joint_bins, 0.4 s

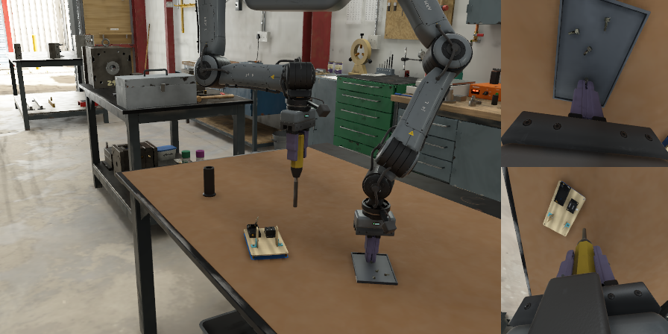R joints 9 1 -78 95 58 -101 130, 234 81 259, 0 0 -100, -94 33 0, 32. L joints 18 37 -72 63 -37 -27 -70, 273 299 16, -6 -2 -100, 30 -95 0, 2. Torso joints 706. Base. Camera 1417 395 594, -89 -34 -29, -36 93 1

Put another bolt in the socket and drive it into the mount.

127 128 130 129 122 129 118 0 128 141 130 153 124 124 132 0 128 128 128 128
